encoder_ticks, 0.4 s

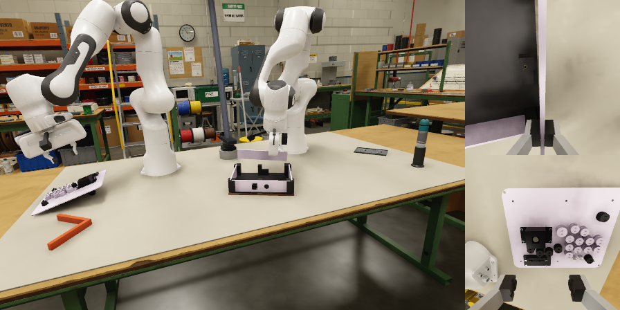R joints -60 -6 -5 150 8 51 -71, 233 -692 933, -1 27 -96, 2 -96 -27, 56. L joints -4 9 44 148 -1 38 -77, 354 86 868, -22 6 -97, -86 46 23, 3. Camera 1278 -384 1172, -91 29 -29, 32 95 -5
1367,1978,1993,3755,2135,2629,1235,56,2000,2153,2550,3729,2039,2477,1171,3

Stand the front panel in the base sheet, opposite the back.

1367,1969,1992,3786,2133,2603,1234,56,2000,2153,2550,3729,2040,2477,1171,0
